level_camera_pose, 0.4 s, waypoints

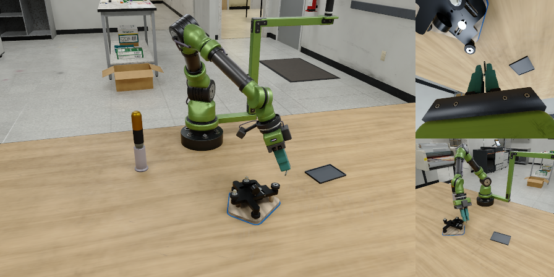R 224 528 886, 38 92 -8, 12 4 99, 11. Camera 1404, 0 45 89, 100 0 0
R556632472538592492512504599011

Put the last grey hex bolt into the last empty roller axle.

R547632467555582483527503596000
